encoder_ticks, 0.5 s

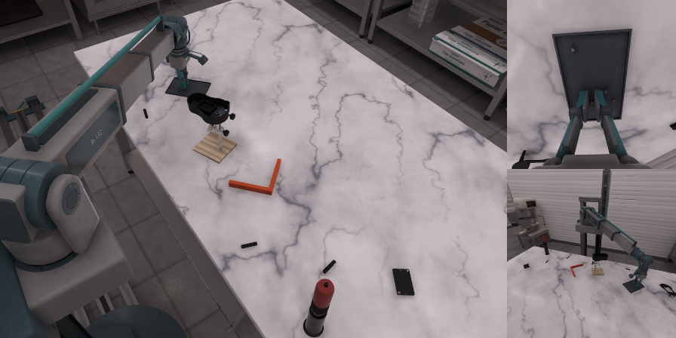R joints -47 78 194 194 0 -79 -83, 614 603 18, -1 -1 -100, -76 -65 1, 11. Torso joints 691. Base. Camera 141 -568 972, 36 54 -76, 83 -56 0
1514,2936,194,194,2046,1151,1098,11,691,0,0,2048

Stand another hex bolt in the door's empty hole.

1514,2936,194,194,2046,1150,1099,0,691,0,0,2048
